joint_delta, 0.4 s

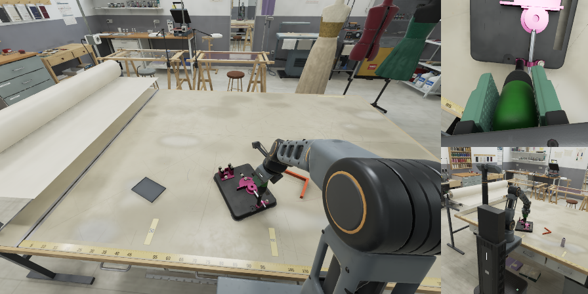R joints -3 10 119 18 37 126, 480 57 971, 25 21 -95, 68 -73 2, 36. Torso joints 465. Base. Camera 24 174 1502, 76 7 -64, 9 -100 0

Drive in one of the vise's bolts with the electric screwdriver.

R500505503511498492491 B500500500
